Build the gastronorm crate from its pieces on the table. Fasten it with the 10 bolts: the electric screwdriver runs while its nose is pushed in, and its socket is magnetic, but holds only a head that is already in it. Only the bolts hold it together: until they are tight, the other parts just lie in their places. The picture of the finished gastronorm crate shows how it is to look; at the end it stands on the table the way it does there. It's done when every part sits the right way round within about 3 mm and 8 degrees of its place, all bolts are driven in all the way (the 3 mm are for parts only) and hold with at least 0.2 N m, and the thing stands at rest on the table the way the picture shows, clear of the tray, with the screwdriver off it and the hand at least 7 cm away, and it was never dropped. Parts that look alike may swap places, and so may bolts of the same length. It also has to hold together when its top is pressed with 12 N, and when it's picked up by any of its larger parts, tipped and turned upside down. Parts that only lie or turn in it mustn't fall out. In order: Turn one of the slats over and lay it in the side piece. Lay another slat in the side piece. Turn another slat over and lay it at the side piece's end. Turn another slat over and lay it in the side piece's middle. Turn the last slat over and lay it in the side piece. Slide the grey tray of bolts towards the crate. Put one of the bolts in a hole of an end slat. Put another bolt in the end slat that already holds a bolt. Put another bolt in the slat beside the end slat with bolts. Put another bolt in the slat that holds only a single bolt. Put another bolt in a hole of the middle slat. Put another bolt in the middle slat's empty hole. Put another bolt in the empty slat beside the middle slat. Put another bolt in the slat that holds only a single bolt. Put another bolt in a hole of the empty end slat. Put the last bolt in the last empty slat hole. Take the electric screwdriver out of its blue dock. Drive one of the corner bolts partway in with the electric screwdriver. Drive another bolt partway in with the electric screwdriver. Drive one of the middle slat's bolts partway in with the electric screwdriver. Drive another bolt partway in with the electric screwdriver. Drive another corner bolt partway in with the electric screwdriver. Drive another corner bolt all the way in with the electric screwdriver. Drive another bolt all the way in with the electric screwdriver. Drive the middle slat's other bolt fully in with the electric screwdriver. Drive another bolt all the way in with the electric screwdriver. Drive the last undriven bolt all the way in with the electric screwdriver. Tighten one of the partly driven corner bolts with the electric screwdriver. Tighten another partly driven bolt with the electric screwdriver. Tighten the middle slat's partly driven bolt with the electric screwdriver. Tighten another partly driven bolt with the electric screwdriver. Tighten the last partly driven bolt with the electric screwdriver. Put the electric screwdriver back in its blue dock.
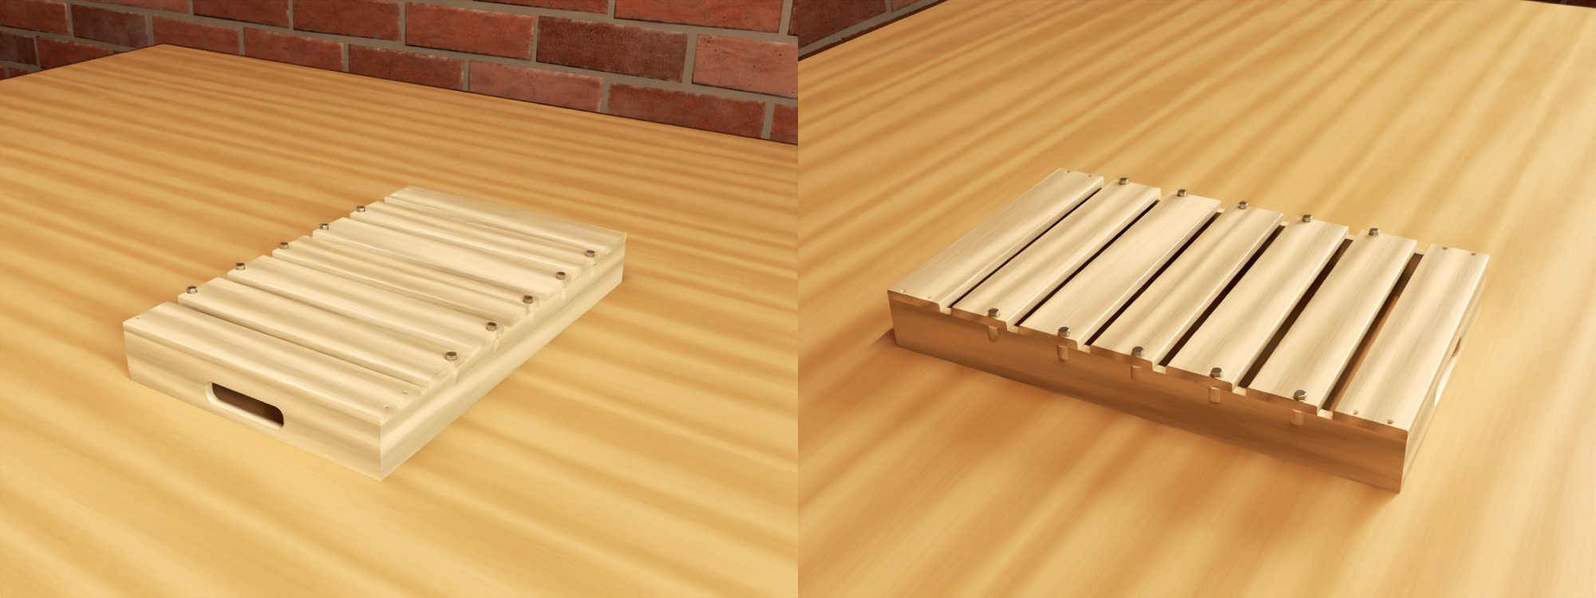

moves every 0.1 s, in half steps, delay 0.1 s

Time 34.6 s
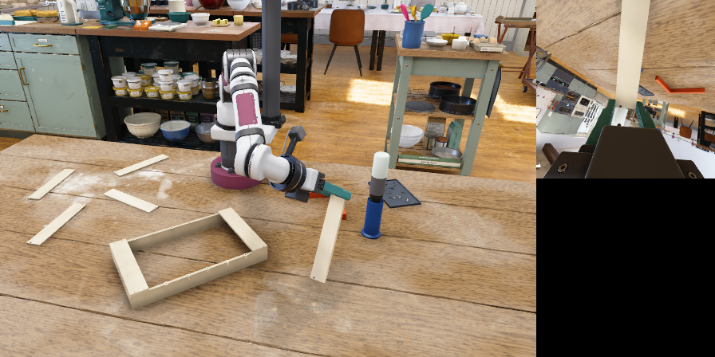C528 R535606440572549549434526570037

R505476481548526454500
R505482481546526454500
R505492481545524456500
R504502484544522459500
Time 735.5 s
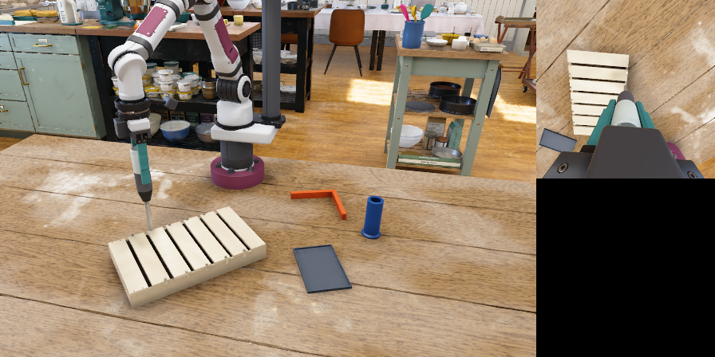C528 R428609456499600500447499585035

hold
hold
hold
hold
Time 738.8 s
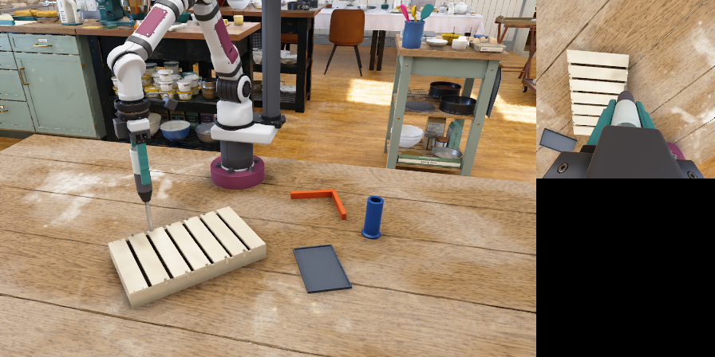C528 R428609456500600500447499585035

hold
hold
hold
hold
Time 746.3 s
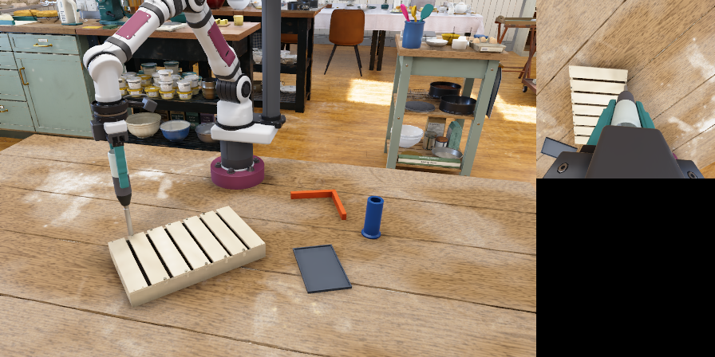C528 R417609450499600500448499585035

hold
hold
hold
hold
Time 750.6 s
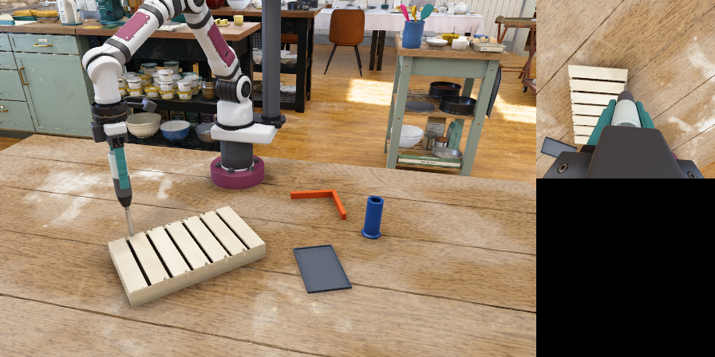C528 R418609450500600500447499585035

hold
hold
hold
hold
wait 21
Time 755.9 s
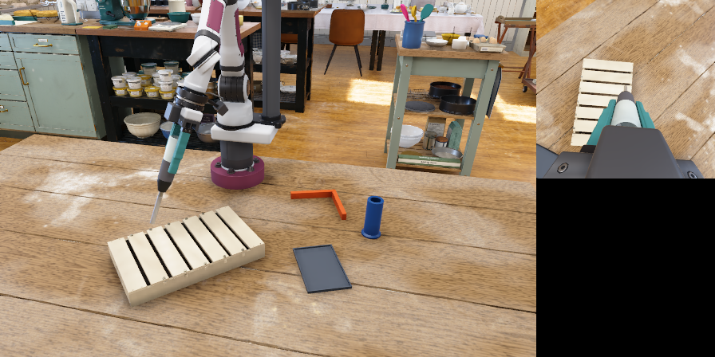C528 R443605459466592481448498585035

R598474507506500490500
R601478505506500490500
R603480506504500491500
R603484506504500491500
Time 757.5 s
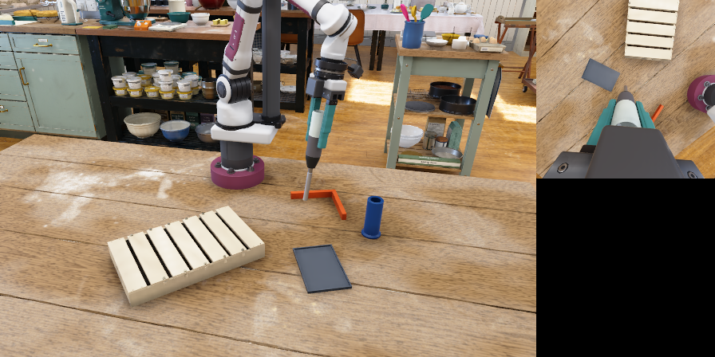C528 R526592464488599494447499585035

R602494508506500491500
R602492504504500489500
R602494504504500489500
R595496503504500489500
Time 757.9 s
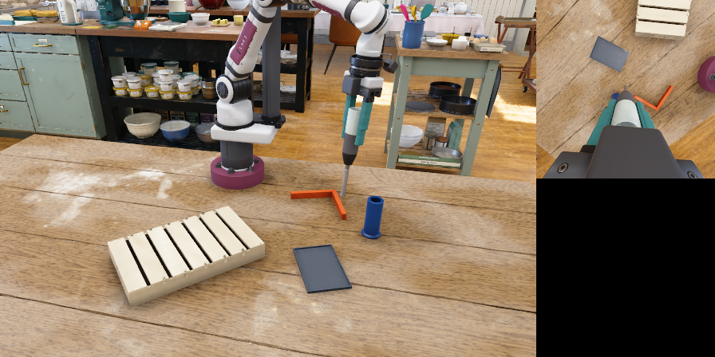C528 R547590465494600498448499585035

R580498504504500489500
R559502502504498491500
R536506501
R517510500
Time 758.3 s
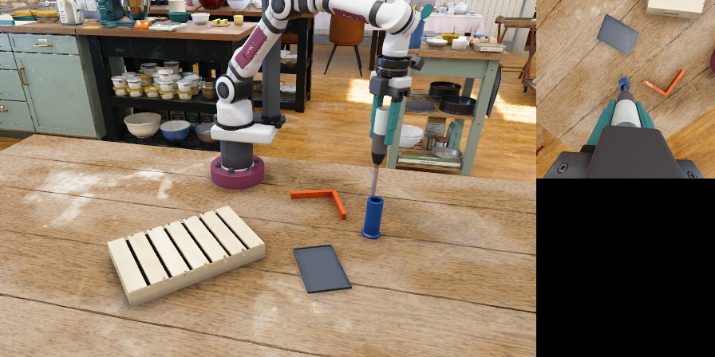C528 R562591466499600501447499585035

R506504500
hold
R500496500
hold
hold
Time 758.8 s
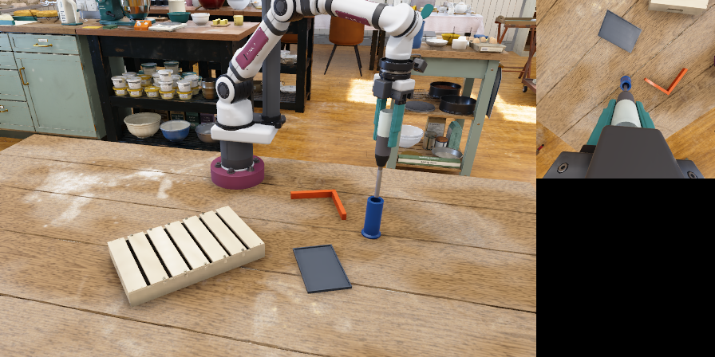C528 R563592466500600501447499585035

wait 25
R500500500
R500504500499500502500
R499514502
R499526502
R499542502
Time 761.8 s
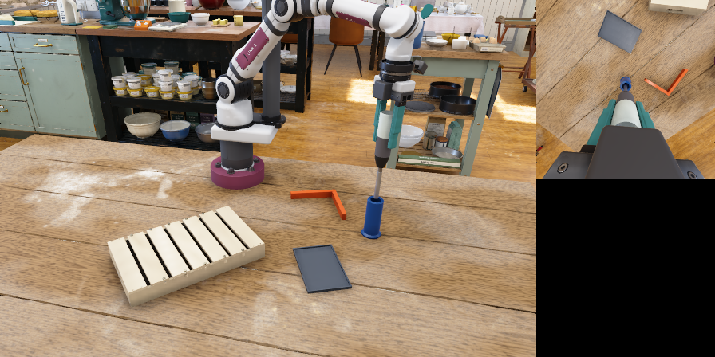C528 R563593466499600500447499585035

R500556500
R500566500
R500566500
R502560501
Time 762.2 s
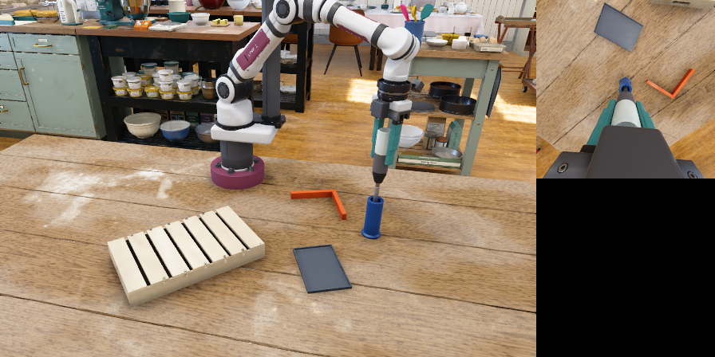C528 R563605466499600500447499585035

R500548500
R500534500
R500522500
R500512500
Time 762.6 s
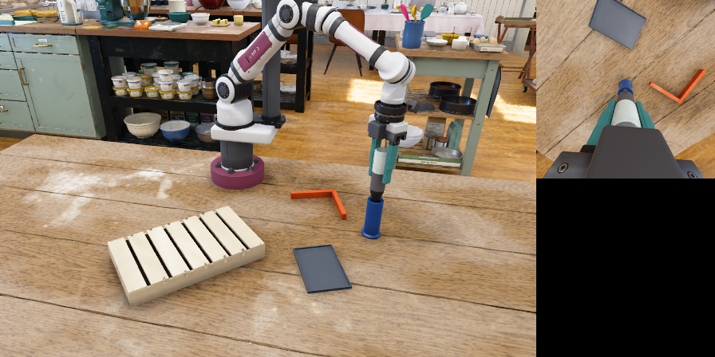C528 R563615466499600500447499585035

R500504500
R500502500500500500523
hold
hold
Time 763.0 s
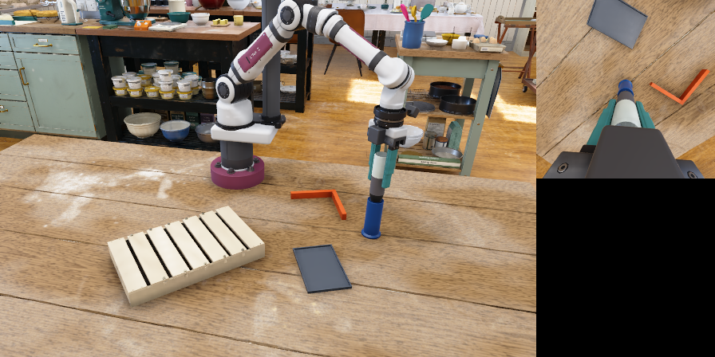C528 R563618466499600500447499585037

hold
hold
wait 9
R496498499
R491494494
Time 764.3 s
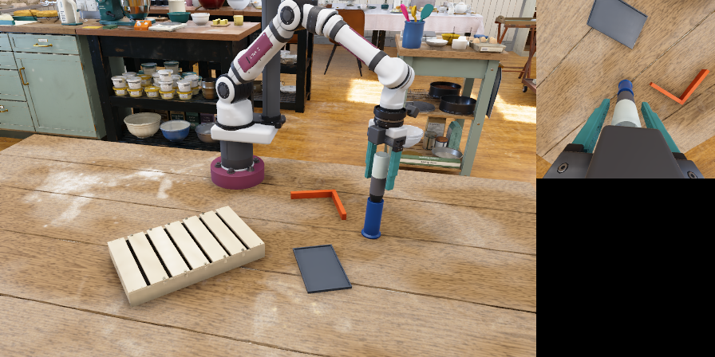C528 R563617466499600500447499585058

R485486490
R474474483
R465466480
R461464478
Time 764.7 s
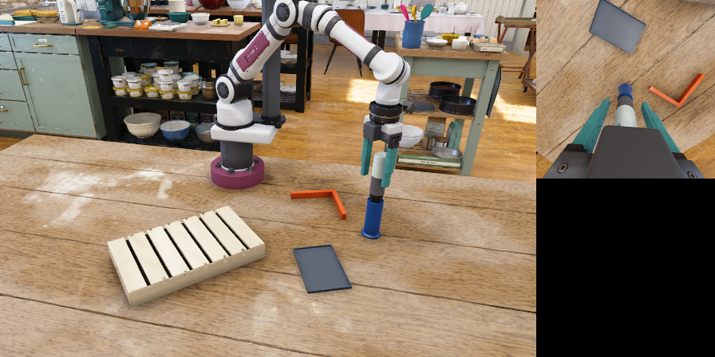C528 R559614463499600500447499585058

R465470480
R475480486
R484490492
R493494497
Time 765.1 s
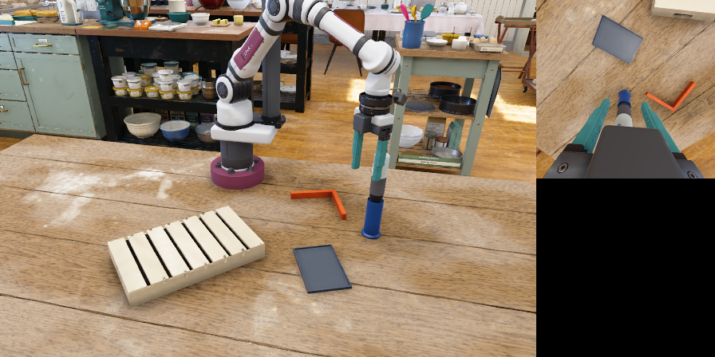C528 R553608460499600500447499585058

R498498499
hold
hold
hold
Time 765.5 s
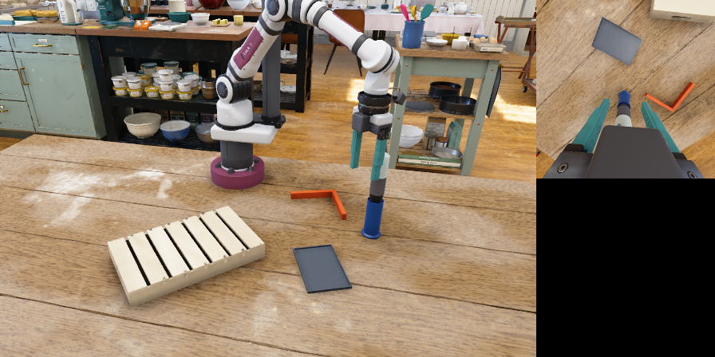C528 R552608460499600500447499585058

hold
hold
hold
hold
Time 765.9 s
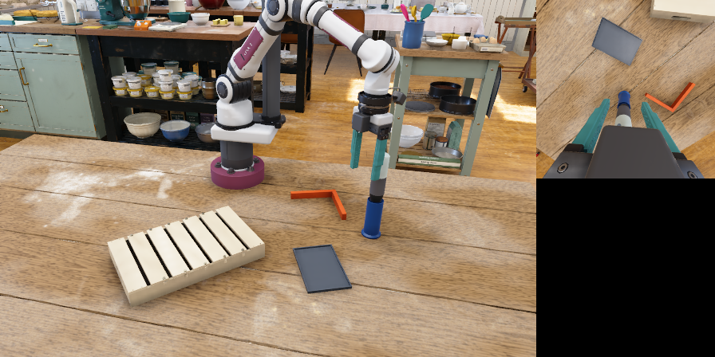C528 R552608460499600500447499585058

hold
hold
hold
hold
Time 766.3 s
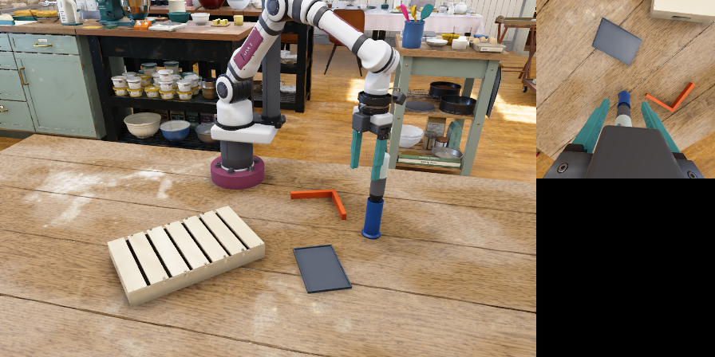C528 R552608460499600500447499585058

done
